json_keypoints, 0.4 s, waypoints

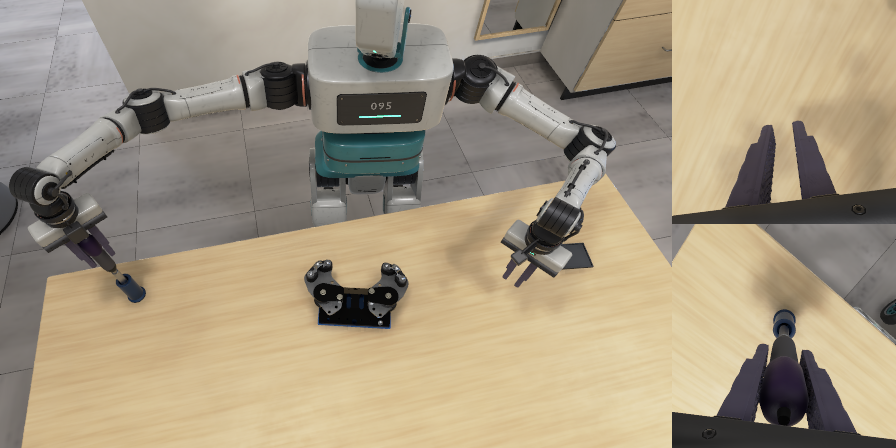R 414 -660 222, 0 0 -100, -65 76 0, 35. L 473 309 149, 0 0 -100, -71 -71 0, 20. Base. Camera 926 -127 1114, -54 1 -84, 4 100 -1
{"right": {"points": [413.5, -659.9, 342.4, 431.5, -681.0, 222.5, 396.2, -639.5, 222.3]}, "left": {"points": [472.8, 308.8, 269.4, 459.1, 294.4, 149.3, 487.6, 323.0, 149.4]}, "base": [0.0, 0.0, 0.000]}

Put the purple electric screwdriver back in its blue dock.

{"right": {"points": [412.0, -659.9, 301.2, 426.8, -677.0, 181.3, 398.0, -643.1, 181.1]}, "left": {"points": [472.7, 309.0, 269.3, 459.0, 294.6, 149.3, 487.5, 323.2, 149.4]}, "base": [-0.1, 0.1, 0.000]}
